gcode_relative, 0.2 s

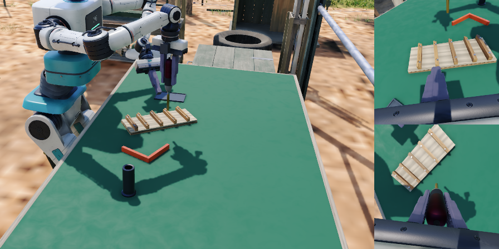R 504 -202 1004, 1 1 -100, 94 -33 1, 33. L 424 30 851, 46 -65 -61, -82 -58 0, 0. Base. Camera 729 -1654 1598, -9 88 -47, 99 13 6

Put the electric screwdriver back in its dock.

T1 G91 G1 X-6.6 Y-46.3 Z2.8 A-0.1 B0.1 C-6.3 S0.3
T2 G91 G1 X-4.5 Y35.4 Z9.0 A4.8 B3.7 C4.9 S0.0
